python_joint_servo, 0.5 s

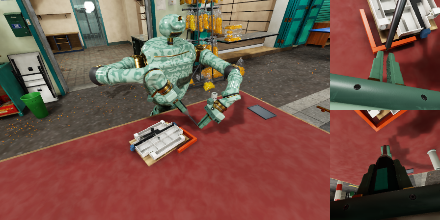R joints 115 52 -92 102 134 -75 -12, 561 -153 214, 15 55 -82, -98 18 -5, 33. L joints 93 13 -84 64 136 -78 139, 588 -52 86, -17 -63 -76, -97 25 0, 9. Torso joints 202. Base. Camera 1079 -452 598, -77 32 -55, 41 91 -5
right.servo_j([2.007, 0.907, -1.600, 1.774, 2.343, -1.309, -0.217])
right.gripper.move(0.033)
left.servo_j([1.625, 0.226, -1.463, 1.114, 2.374, -1.368, 2.433])
left.gripper.move(0.009)
torso.move(0.202)
base.move(0.000, 0.000, 0.000)

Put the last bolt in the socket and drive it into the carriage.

right.servo_j([2.184, 0.975, -1.718, 1.871, 2.429, -1.670, -0.010])
right.gripper.move(0.000)
left.servo_j([1.597, 0.268, -1.456, 1.120, 2.377, -1.379, 2.396])
left.gripper.move(0.012)
torso.move(0.205)
